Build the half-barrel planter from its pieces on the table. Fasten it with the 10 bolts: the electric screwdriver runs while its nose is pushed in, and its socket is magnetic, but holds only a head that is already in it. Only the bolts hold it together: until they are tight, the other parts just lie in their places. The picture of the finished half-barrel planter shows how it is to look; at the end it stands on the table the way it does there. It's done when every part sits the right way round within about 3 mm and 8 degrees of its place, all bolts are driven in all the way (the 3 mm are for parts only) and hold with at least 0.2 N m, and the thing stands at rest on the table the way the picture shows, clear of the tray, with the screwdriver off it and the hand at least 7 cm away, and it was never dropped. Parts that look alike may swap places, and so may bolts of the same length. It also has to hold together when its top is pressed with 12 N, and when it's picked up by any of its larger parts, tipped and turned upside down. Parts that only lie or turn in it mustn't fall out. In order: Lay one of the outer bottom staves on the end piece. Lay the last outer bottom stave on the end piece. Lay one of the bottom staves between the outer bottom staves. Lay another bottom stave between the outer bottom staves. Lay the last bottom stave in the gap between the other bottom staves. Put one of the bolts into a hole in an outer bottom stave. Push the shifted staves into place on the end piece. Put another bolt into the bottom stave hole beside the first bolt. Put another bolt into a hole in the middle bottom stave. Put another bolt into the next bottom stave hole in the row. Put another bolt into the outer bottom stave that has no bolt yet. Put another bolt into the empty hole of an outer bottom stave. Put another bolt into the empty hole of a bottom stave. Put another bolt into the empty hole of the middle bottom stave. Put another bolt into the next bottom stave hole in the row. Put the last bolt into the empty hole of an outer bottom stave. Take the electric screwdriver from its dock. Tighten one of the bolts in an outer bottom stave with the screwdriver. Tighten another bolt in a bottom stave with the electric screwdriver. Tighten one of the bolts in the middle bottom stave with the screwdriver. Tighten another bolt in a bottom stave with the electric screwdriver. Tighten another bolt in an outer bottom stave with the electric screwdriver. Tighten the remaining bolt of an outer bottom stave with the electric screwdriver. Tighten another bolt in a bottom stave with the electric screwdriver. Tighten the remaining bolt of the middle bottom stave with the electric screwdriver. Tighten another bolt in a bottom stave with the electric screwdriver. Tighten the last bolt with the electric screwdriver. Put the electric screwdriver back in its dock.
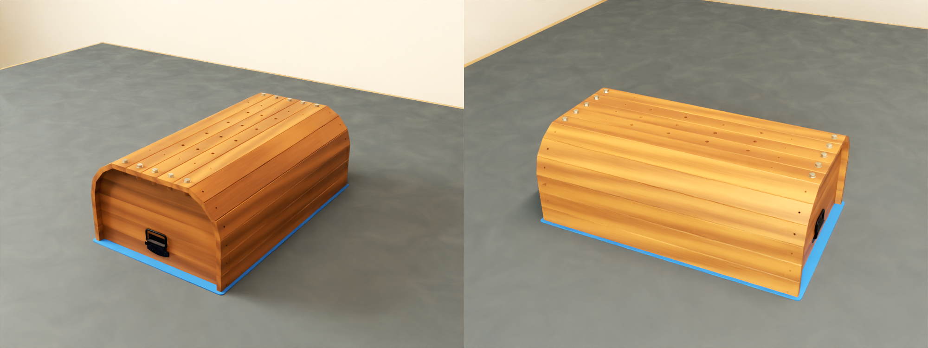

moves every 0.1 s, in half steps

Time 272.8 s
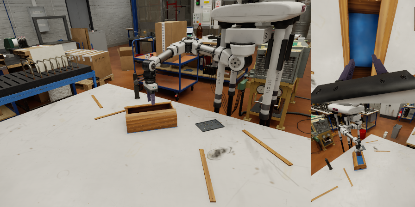C525 R486628528499600496453503588058e552553591

R531500458494440505500
R531502458494440505500
R531502458494440505500
R531504458494440505500
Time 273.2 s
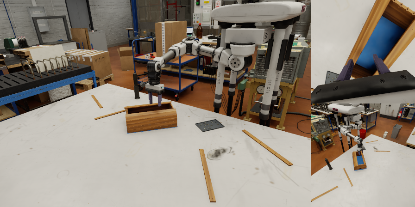C525 R492628519498600491420504560058e553555592

R531506458492440506500
R531508458493440508500
R532508460494440510500
R531508458494440510500
